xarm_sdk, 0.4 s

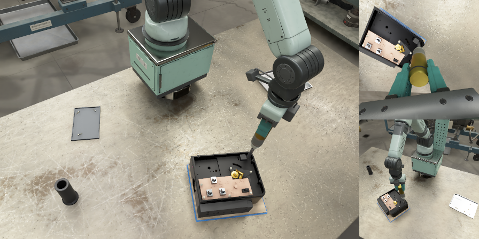R 476 -20 258, -1 7 -100, -31 95 7, 33. Camera 662 -489 829, -46 40 -80, 57 82 8
arm.set_servo_cartesian([476.2, -19.6, 258.4, 175.8, 0.8, -162.1])
arm.set_gripper_position(297)

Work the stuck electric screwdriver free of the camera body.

arm.set_servo_cartesian([475.7, -18.0, 259.0, 174.6, 0.7, -162.1])
arm.set_gripper_position(2)
